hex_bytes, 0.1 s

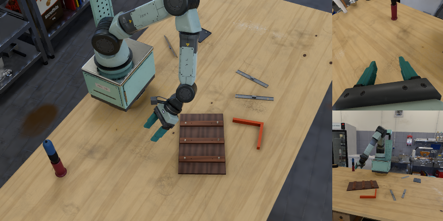R -139 1314 989, -64 71 -28, -40 1 92, 62. Camera 1465, -5 77 64, 100 6 0

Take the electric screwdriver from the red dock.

90380D8837D677D83C56F
